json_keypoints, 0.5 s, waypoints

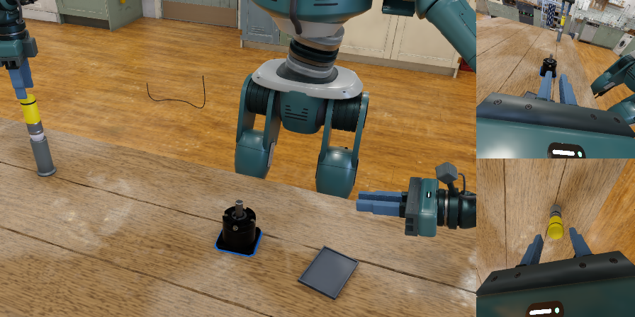R 425 -551 235, 0 0 -100, -86 -50 0, 52. L 457 238 167, 0 -98 -20, -100 0 0, 16. Base. Camera 1140 262 676, -78 -31 -55, -37 93 1
{"right": {"points": [424.7, -551.5, 354.6, 456.2, -533.2, 234.7, 394.0, -569.3, 234.5]}, "left": {"points": [457.4, 355.8, 190.5, 439.1, 238.2, 166.7, 474.9, 238.1, 166.8]}, "base": [0.0, 0.0, 0.000]}

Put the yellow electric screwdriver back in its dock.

{"right": {"points": [425.1, -552.0, 363.3, 456.2, -533.3, 243.4, 394.1, -569.5, 243.2]}, "left": {"points": [457.5, 355.6, 190.8, 439.2, 238.1, 166.8, 475.0, 238.0, 166.8]}, "base": [0.5, -0.7, 0.000]}
